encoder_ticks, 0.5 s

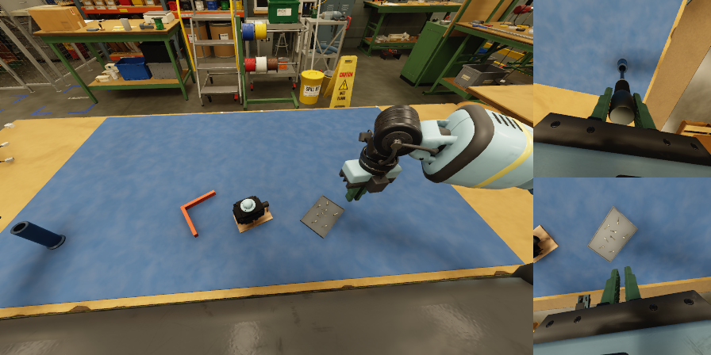R joints 104 57 -83 120 -95 92 57, 428 -258 943, 0 -1 -100, 9 -100 1, 10. L joints 116 74 -66 62 -102 113 -105, 437 667 1095, 0 0 -100, -100 0 0, 35. Torso joints 436. Base. Head -4 50. Camera 174 -5 1343, 64 -5 -77, -7 -100 0
3232,2697,1109,3411,969,3099,2700,10,3366,2895,1294,2754,883,3336,857,35,436,0,0,2048,2002,2616

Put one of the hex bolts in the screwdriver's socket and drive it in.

3173,2665,1087,3402,906,3055,3151,10,3368,2895,1295,2754,882,3338,857,0,435,0,0,2048,2002,2616
